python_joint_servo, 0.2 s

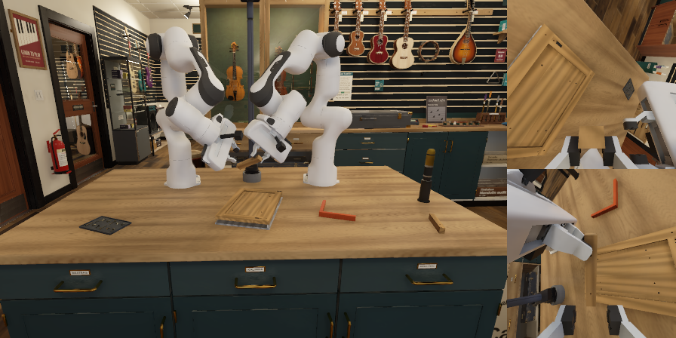R joints -38 2 60 137 57 63 -75, 438 -69 239, -35 68 -64, 73 -23 -64, 32. L joints 38 -2 9 144 92 12 -14, 438 16 228, 27 -58 -77, 35 -68 64, 21. Camera 1476 -18 463, -97 2 -26, 2 100 -1
right.servo_j([-0.658, 0.035, 1.051, 2.398, 0.994, 1.100, -1.309])
right.gripper.move(0.032)
left.servo_j([0.665, -0.035, 0.162, 2.510, 1.603, 0.204, -0.242])
left.gripper.move(0.021)

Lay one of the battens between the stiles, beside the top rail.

right.servo_j([-0.637, 0.067, 1.062, 2.407, 0.999, 1.052, -1.308])
left.gripper.move(0.000)
